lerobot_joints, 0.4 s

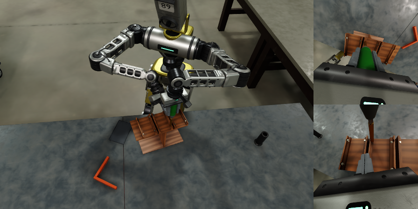R joints 89 19 -95 118 -130 54 55, 397 112 980, 40 61 -69, 84 -54 1, 0. L joints 112 35 -93 93 -74 99 101, 456 149 1085, 3 3 -100, 67 -75 0, 33. Torso joints 400. Base. Camera 1042 269 1880, -59 -20 -78, -36 93 3
{"right_j1.pos": 89.3, "right_j2.pos": 19.1, "right_j3.pos": -95.3, "right_j4.pos": 117.5, "right_j5.pos": -130.0, "right_j6.pos": 53.5, "right_j7.pos": 55.2, "right_grip.pos": 0, "left_j1.pos": 111.6, "left_j2.pos": 35.0, "left_j3.pos": -93.3, "left_j4.pos": 93.4, "left_j5.pos": -74.4, "left_j6.pos": 98.8, "left_j7.pos": 100.6, "left_grip.pos": 30, "t1.pos": 400.2, "forward.pos": 0.0, "left.pos": 0.0, "turn_left.pos": 0.0}

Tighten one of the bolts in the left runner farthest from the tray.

{"right_j1.pos": 89.0, "right_j2.pos": 18.9, "right_j3.pos": -95.8, "right_j4.pos": 117.1, "right_j5.pos": -129.9, "right_j6.pos": 53.5, "right_j7.pos": 55.0, "right_grip.pos": 5, "left_j1.pos": 116.1, "left_j2.pos": 36.7, "left_j3.pos": -92.7, "left_j4.pos": 93.1, "left_j5.pos": -71.1, "left_j6.pos": 102.3, "left_j7.pos": 99.2, "left_grip.pos": 0, "t1.pos": 400.9, "forward.pos": 0.0, "left.pos": 0.1, "turn_left.pos": 0.0}
